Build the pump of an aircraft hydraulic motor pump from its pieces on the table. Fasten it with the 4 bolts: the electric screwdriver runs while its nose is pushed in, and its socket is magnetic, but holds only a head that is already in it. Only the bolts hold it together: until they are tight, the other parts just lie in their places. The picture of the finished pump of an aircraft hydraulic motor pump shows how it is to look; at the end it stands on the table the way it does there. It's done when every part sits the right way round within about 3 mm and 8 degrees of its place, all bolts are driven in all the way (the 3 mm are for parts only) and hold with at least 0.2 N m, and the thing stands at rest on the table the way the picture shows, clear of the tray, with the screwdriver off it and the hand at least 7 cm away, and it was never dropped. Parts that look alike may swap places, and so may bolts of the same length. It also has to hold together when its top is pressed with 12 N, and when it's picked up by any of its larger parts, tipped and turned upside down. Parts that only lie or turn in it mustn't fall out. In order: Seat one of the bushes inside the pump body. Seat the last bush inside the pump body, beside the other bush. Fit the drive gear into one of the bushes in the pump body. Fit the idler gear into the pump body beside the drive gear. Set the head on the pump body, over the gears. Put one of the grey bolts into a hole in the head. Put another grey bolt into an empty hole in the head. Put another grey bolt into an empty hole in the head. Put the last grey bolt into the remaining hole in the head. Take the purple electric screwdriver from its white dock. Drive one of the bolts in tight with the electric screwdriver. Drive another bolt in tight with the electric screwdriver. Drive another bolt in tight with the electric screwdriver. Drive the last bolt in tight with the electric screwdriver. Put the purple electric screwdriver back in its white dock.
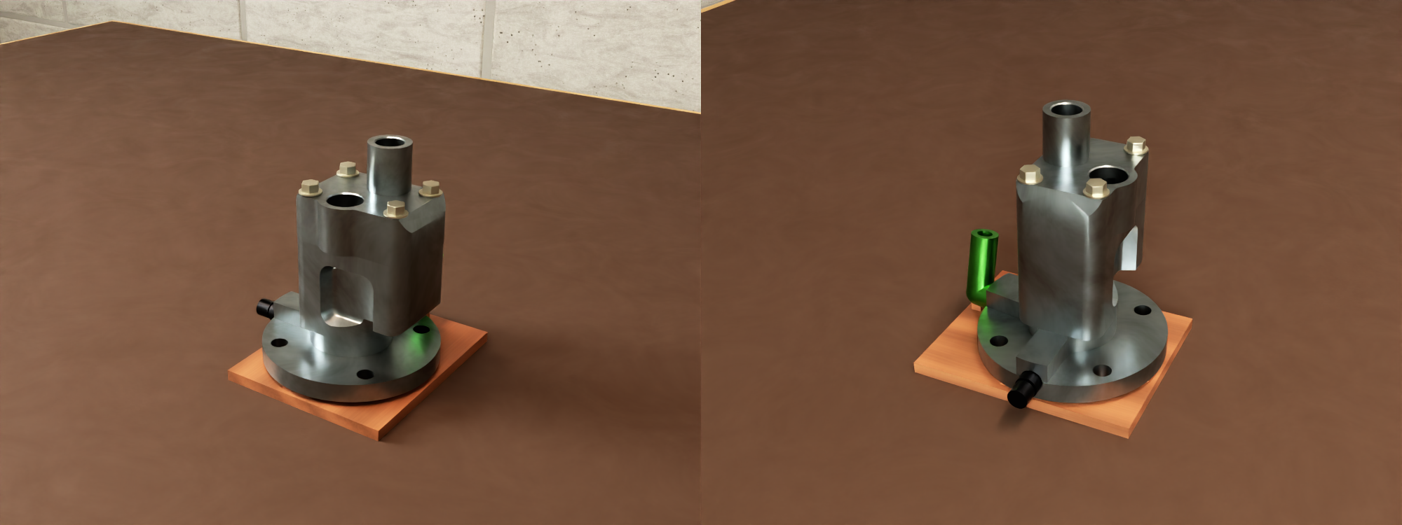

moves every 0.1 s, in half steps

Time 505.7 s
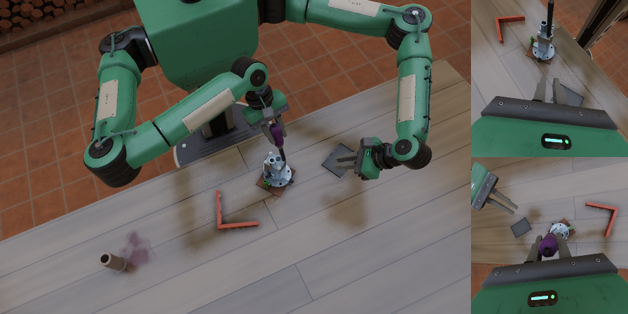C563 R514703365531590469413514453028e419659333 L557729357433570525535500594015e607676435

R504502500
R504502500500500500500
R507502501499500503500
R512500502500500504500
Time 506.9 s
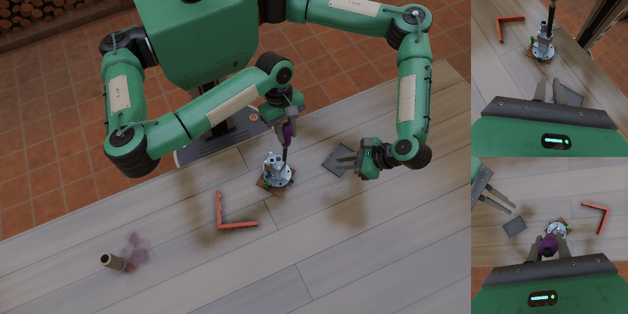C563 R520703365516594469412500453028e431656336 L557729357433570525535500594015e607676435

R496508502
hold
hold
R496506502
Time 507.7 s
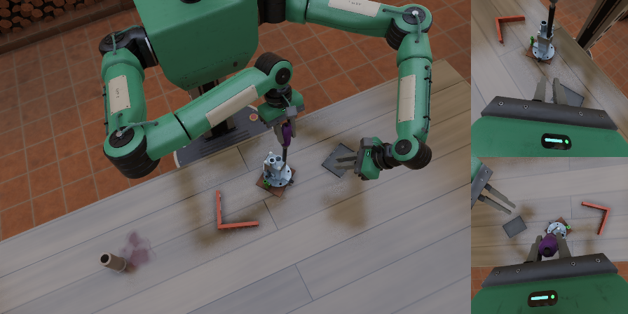C563 R520703365517594469412500453028e430656336 L557729357433570525535500594015e607676435

hold
hold
hold
hold
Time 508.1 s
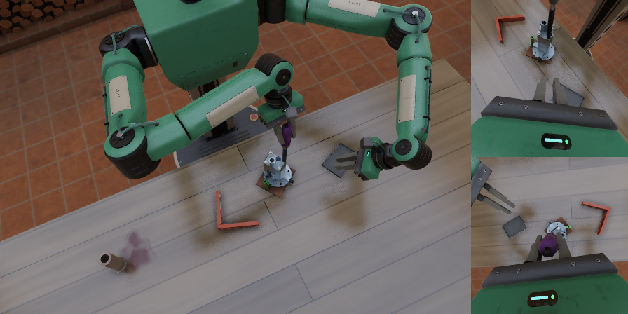C563 R520704365516594470412500453028e431657336 L557729357433570525535500594015e607676435

R496502502
R496506500
R496508500
hold
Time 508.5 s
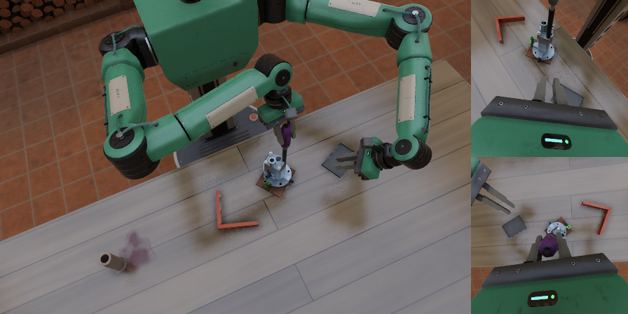C563 R520704365517594470412501453028e430657336 L557729357433570525535500594015e607676435

R496506500
R496508500
R497506499
hold
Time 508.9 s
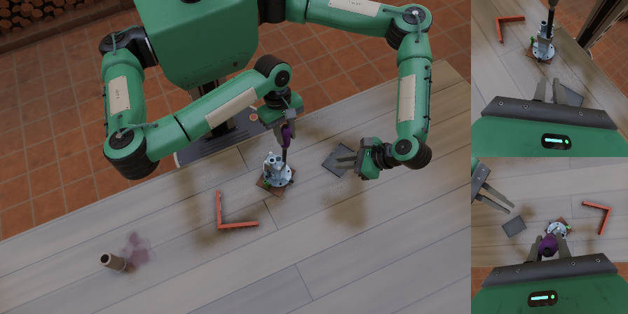C563 R520705365517594470412501453028e430657336 L557729357433570525535500594015e607676435

R497506499
hold
R498506501
R498506501
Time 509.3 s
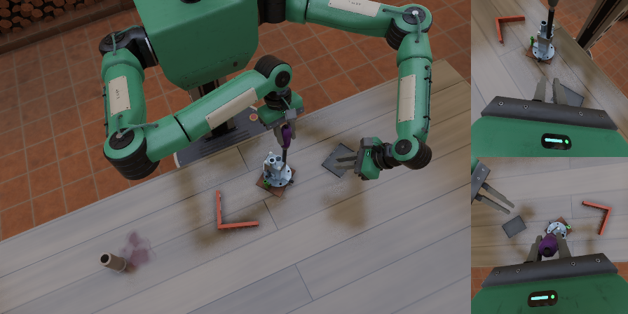C563 R520705365517594470412501453028e430657336 L557729357433570525535500594015e607676435

hold
R498506501
R498508501
hold
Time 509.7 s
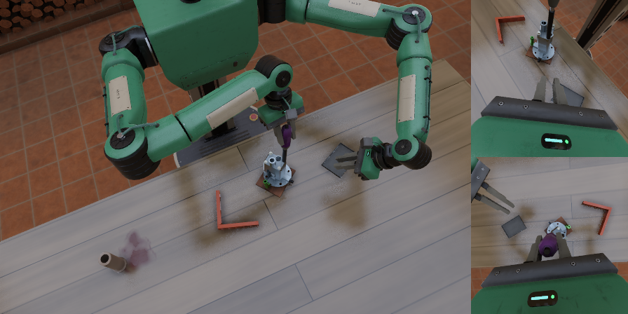C563 R520705365516594470412500453028e430657336 L557729357433570525535500594015e607676435

hold
R498506501
hold
R498508501
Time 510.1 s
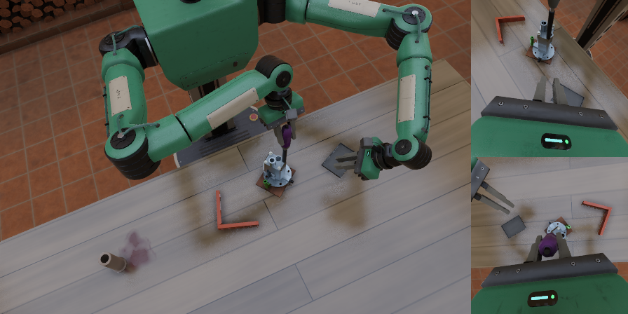C563 R520706365516594470412500453028e431657336 L557729357433570525535500594015e607676435

hold
hold
R497506499
R497508499
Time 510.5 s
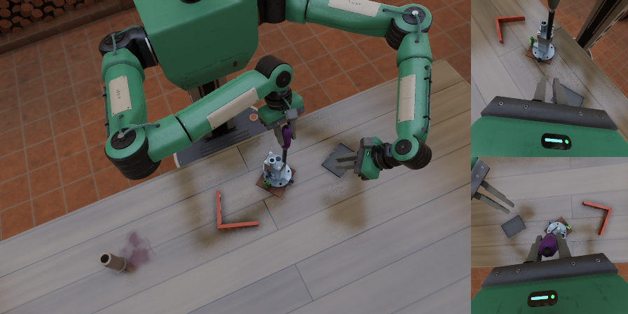C563 R520706365517594470412500452028e431658336 L557729357433570525535500594015e607676435

hold
R498508501
hold
hold
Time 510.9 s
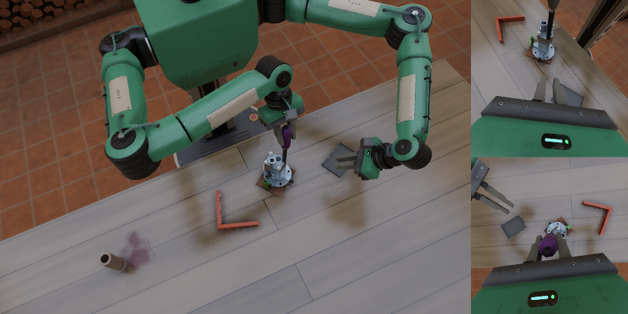C563 R520706365516594469412500453028e431658336 L557729357433570525535500594015e607676435

hold
R497510499
hold
hold
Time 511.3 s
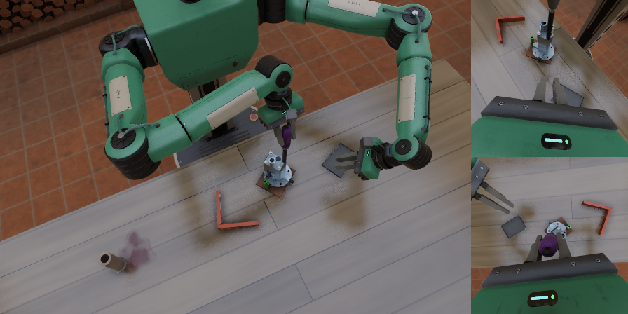C563 R520706365516594469412500453028e431658336 L557729357433570525535500594015e607676435

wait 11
R498506501
R496500502
R496494502
R496490502
R496484502
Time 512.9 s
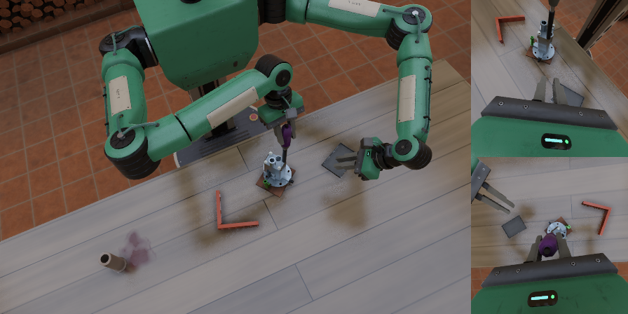C563 R520705365516594469412500453028e431657336 L557729357433570525535500594015e607676435

R494474502501500502500
R481468512507500510500
R465474524515500524500
R466490521514500522500
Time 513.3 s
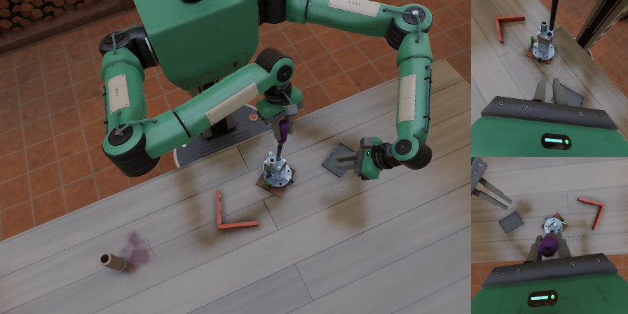C563 R517700367508596475412495453028e431654337 L557729357433570525535500594015e607676435

R479506511
R489512505
hold
hold
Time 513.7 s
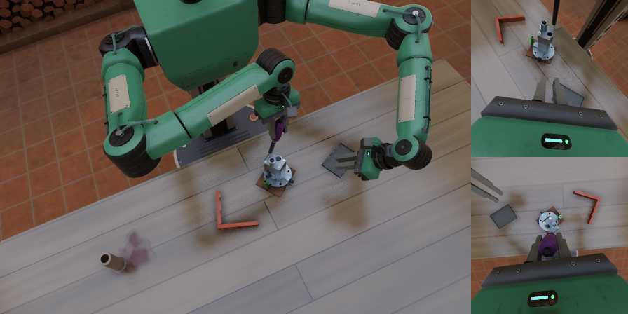C563 R514702369504597478412493453028e431655337 L557729357433570525535500594015e607676435

hold
hold
R498498501
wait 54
R498498501
R500500500
R502502499
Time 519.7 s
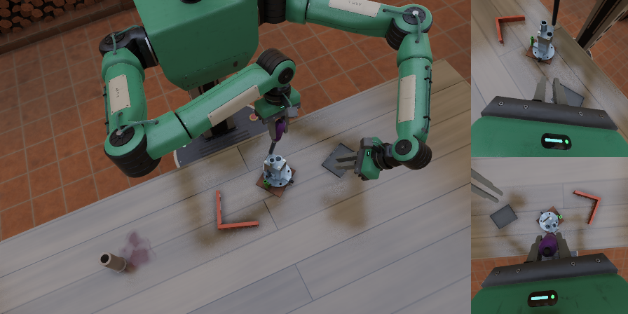C563 R515702369504597478412493453028e431655337 L557729357433570525535500594015e607676435

hold
R500502500
R498502501498500501500
R497502503
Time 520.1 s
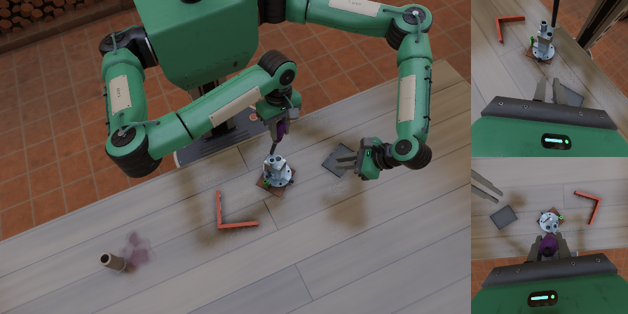C563 R515703368504597477412492453028e432656337 L557729357433570525535500594015e607676435

R495500504
R493500503
R493502503
R491502504
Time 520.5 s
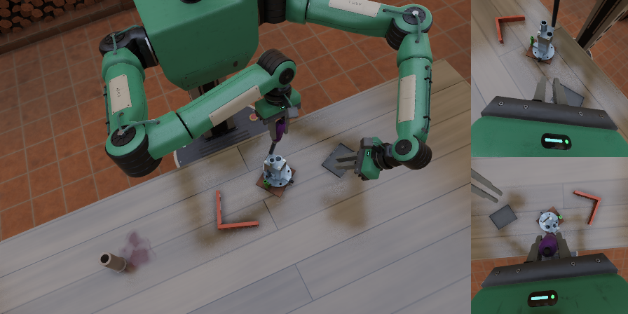C563 R515703369504597477412492453028e432656337 L557729357433570525535500594015e607676435

R492502506
R488500507499500498500
R485498511498500494500
R483498512496500491500
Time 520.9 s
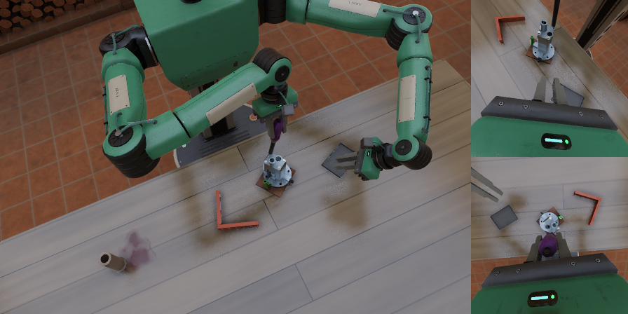C563 R513703370507597475412494453028e430655336 L557729357433570525535500594015e607676435

R483498512495500489500
R483496512493500490500
R484496509493500490500
R490498507497500493500
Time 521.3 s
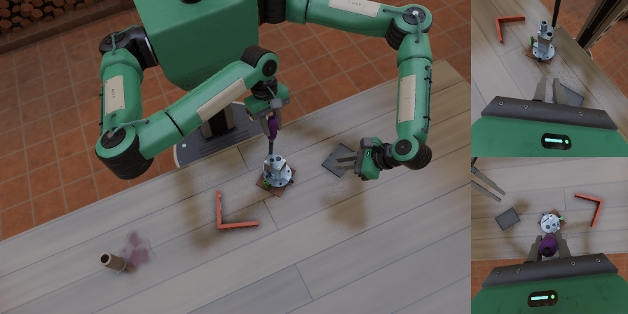C563 R511703371514594470412498453028e426655335 L557729357433570525535500594015e607676435

hold
R498500501
R498500501
R496500502
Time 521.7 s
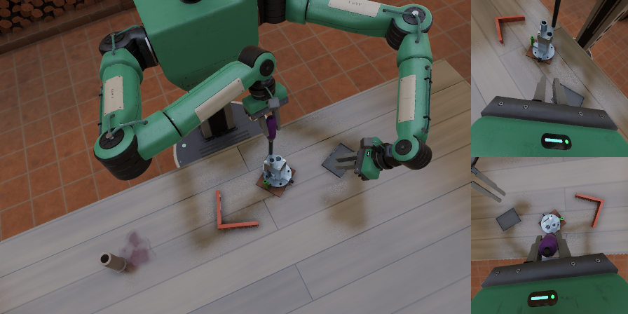C563 R510703372516594469412500453028e426655335 L557729357433570525535500594015e607676435

R496502502
hold
hold
hold
R498502501
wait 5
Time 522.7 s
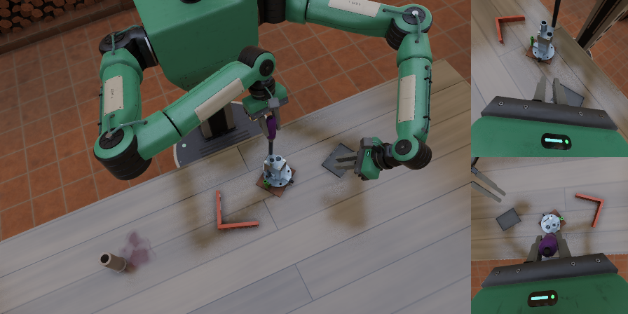C563 R510703372516594469412500453028e426655335 L557729357433570525535500594015e607676435

R497506499
R496508500
R496510500
R498510501
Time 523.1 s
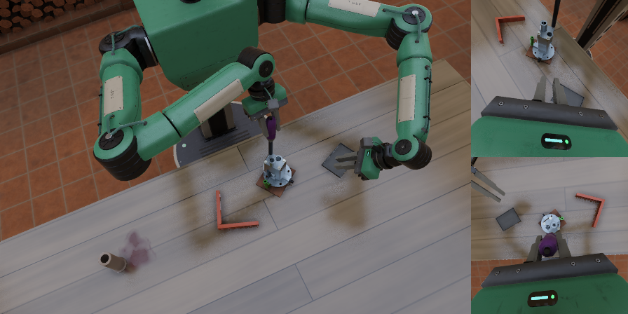C563 R510704372516594469412500453028e425656335 L557729357433570525535500594015e607676435

R498510501
R496508502
R496510500
hold
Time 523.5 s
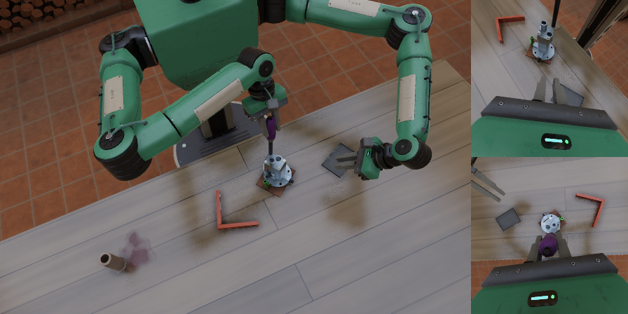C563 R510704372516594469412500453028e426656335 L557729357433570525535500594015e607676435

R497510499
hold
R500510500
hold
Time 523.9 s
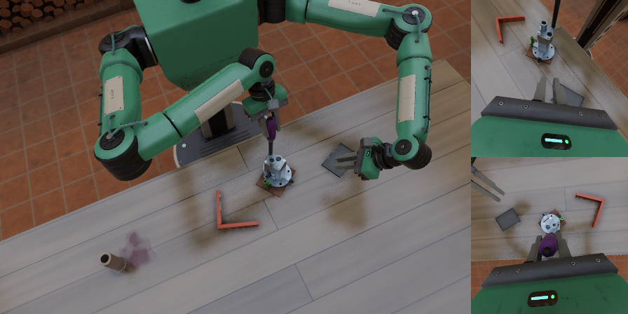C563 R510705372516594469412500453028e426656335 L557729357433570525535500594015e607676435

R498510501
R498510501
hold
R498510501
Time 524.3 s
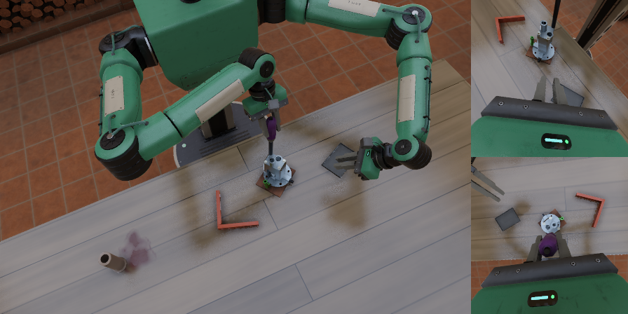C563 R510705372516594469412499453028e426656335 L557729357433570525535500594015e607676435

hold
hold
hold
R496510500
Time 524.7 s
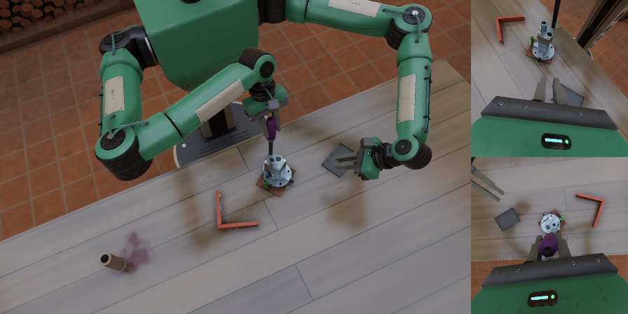C563 R510705372516594469412499453028e426656335 L557729357433570525535500594015e607676435

hold
hold
hold
hold
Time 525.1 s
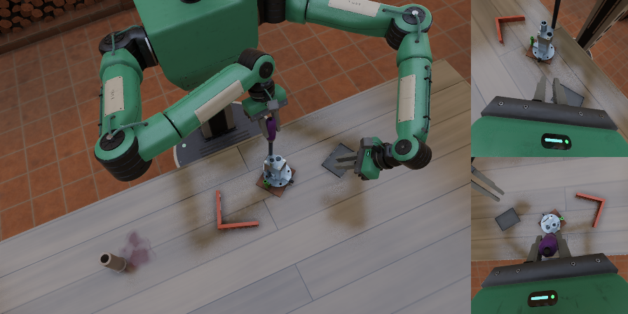C563 R510705372516594469412500453028e426656335 L557729357433570525535500594015e607676435

R497508499
R497508499
R497508499
R498510501
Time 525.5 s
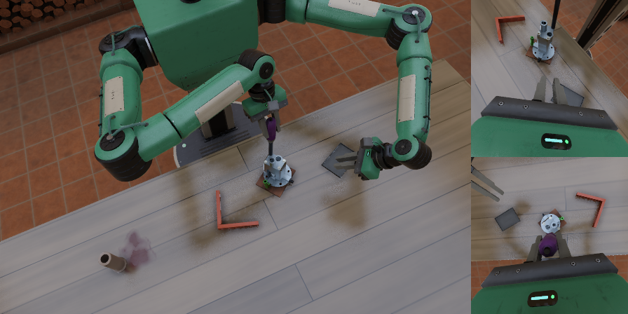C563 R510706372516594469412500453028e426657335 L557729357433570525535500594015e607676435

hold
hold
R497508499
R497508497
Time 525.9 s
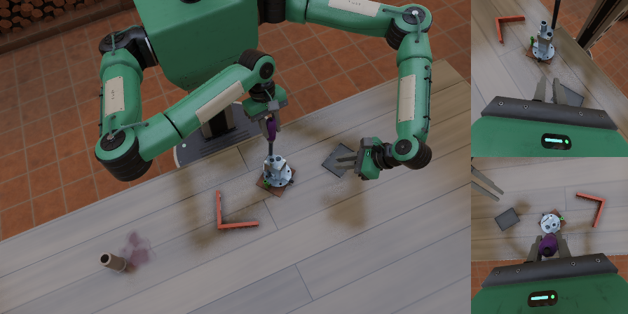C563 R510706372516594469412500453028e426657335 L557729357433570525535500594015e607676435

hold
R496508500
hold
hold
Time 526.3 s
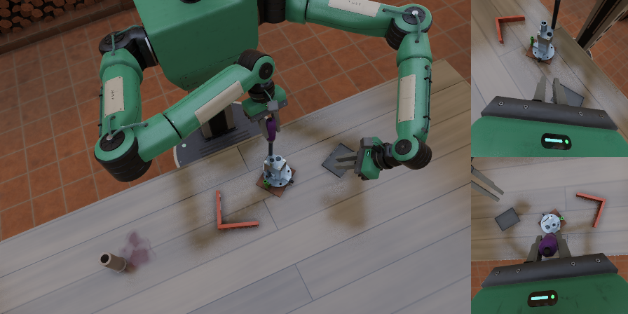C563 R510706372516594469412500453028e425657335 L557729357433570525535500594015e607676435

R497508499
hold
hold
hold
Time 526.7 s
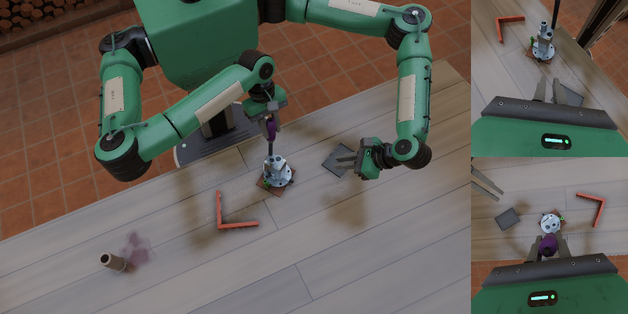C563 R510706372516594470412500453028e425657335 L557729357433570525535500594015e607676435

hold
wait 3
R497502499
R497494499
R496490500
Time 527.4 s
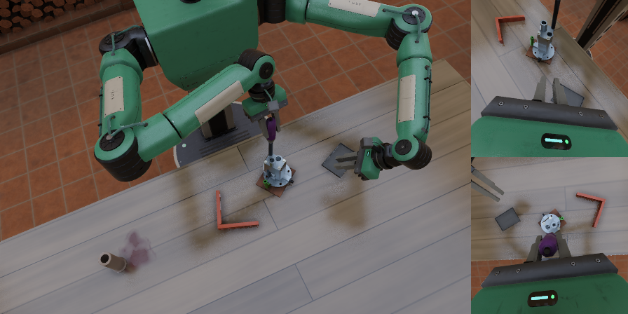C563 R510705372516594470412500453028e425656335 L557729357433570525535500594015e607676435

R496486500
R496476500
R497462497495500498500
R504454485489500494500
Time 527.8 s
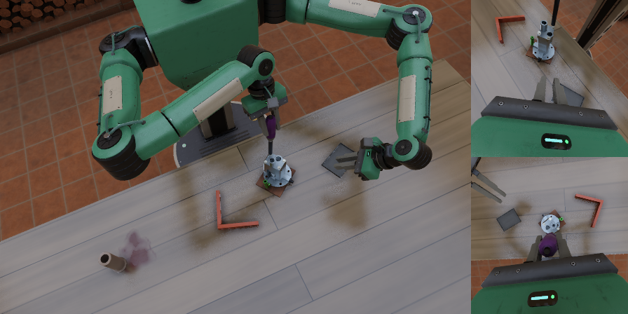C563 R510701371517594469412500453028e425654335 L557729357433570525535500594015e607676435

R511456471483500492500
R513482464483500490500
R512514467483500492500
R506528480489500494500
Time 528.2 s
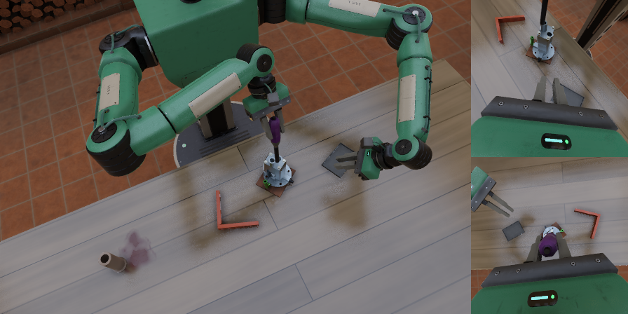C563 R513698364522588458412500453028e424651336 L557729357433570525535500594015e607676435

R502524495
R497512503
hold
hold
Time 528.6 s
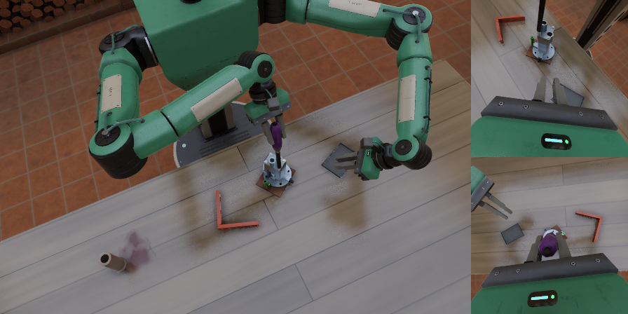C563 R513701363523587456412500453028e424653335 L557729357433570525535500594015e607676435

hold
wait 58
R497498503
R495500504
R495502504
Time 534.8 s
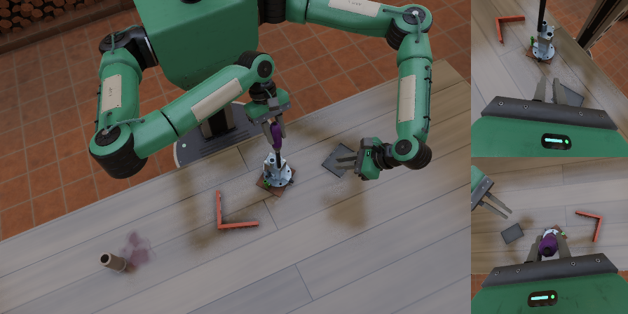C563 R513702364523587456412500453028e424653335 L557729357433570525535500594015e607676435

R495502504
R497502503
hold
R498500501
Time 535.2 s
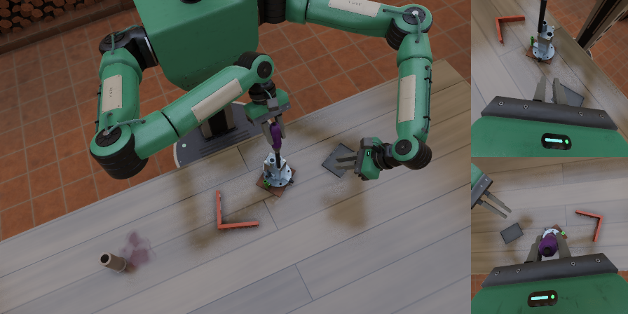C563 R513703364523587456412500453028e424654335 L557729357433570525535500594015e607676435

R500500500
R499500498
R500502496
R499500494
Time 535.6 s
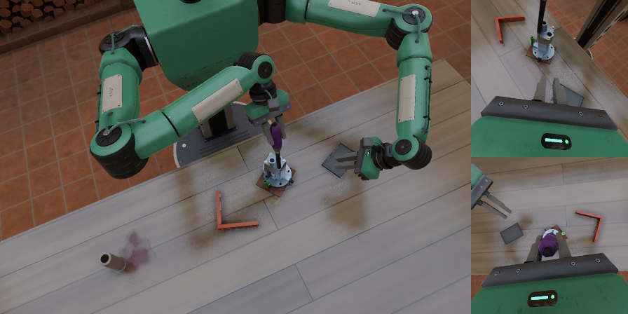C563 R513703363523587456412499453028e424654335 L557729357433570525535500594015e607676435

R501500493502500499500
R502500490505500502500
R505500487509500505500
R504496485511500506500
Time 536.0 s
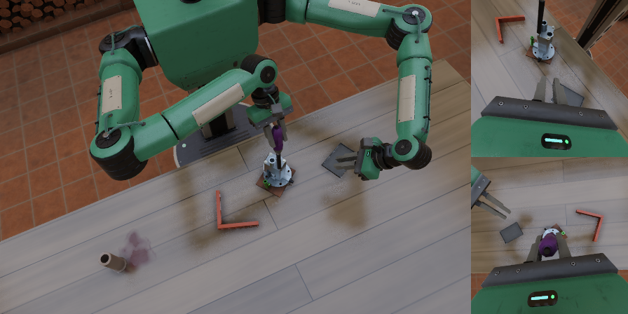C563 R514703362521590461412500453028e424655335 L557729357433570525535500594015e607676435

R504496485511500506500
R503496488511500504500
R502496490508502503500
R500498496
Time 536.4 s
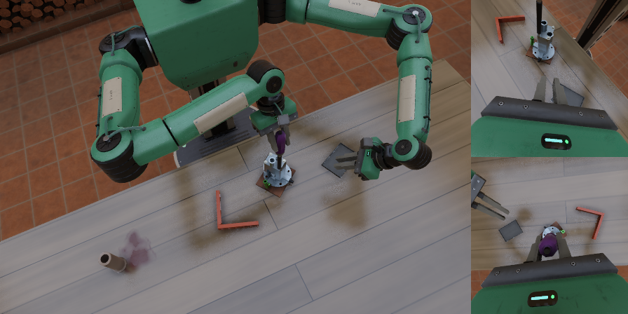C563 R516703359517593469412500453028e424657334 L557729357433570525535500594015e607676435

hold
R497498503
R496500502
hold
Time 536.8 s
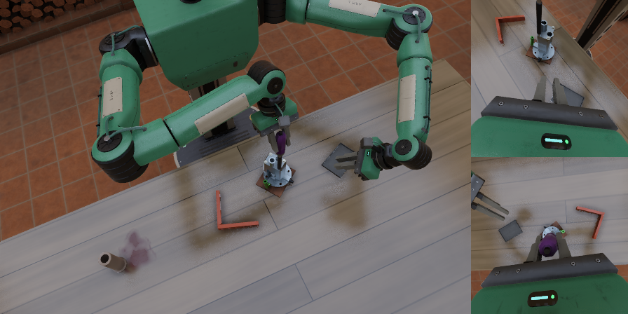C563 R516703359517593469412500453028e424657334 L557729357433570525535500594015e607676435

R498502501
hold
R497502499
R497502499
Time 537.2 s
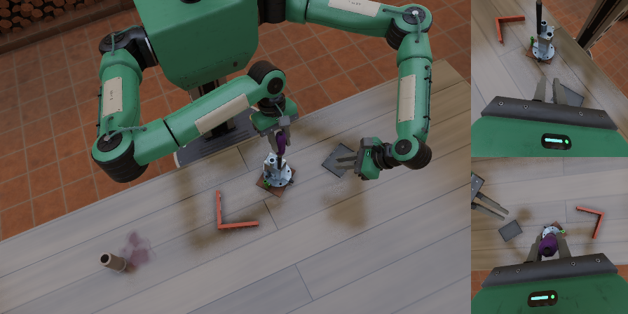C563 R516703359517594469412500453028e424657334 L557729357433570525535500594015e607676435

R497502499500500500500
hold
hold
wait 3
R496506502
